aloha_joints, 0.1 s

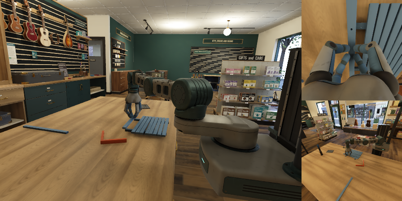R joints 1 52 84 9 -1 88 173, 563 -437 60, 0 0 -100, -70 71 0, 22, tips 0 -21 156, 20 0 156, 0 20 156, -20 0 157. Torso joints 555. Base. Camera 277 583 398, 16 -96 -21, -99 -17 4
[0.012, 0.900, 1.465, 0.149, -0.010, 1.531, 3.026, 0.14, 0.000, -0.021, 0.156, 0.020, 0.000, 0.156, 0.000, 0.020, 0.156, -0.020, 0.000, 0.157, 0.555, 0.000, 0.000, 0.000]

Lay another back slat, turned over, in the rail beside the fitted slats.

[0.010, 0.902, 1.457, 0.146, -0.001, 1.542, 3.018, 0.04, 0.000, -0.011, 0.151, 0.001, 0.000, 0.146, 0.000, 0.003, 0.148, -0.001, 0.000, 0.147, 0.549, 0.000, 0.000, 0.000]
